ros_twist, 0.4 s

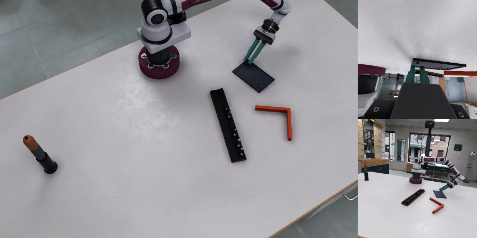R 193 316 27, 27 -78 -57, 95 32 0, 12. Camera 888 -409 1184, -44 25 -86, 50 86 -1

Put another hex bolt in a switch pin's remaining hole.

twist: {linear: {x: 0.000, y: 0.000, z: -0.005}, angular: {x: 0.00, y: 0.00, z: 0.00}}
gripper: {position: 0.012}
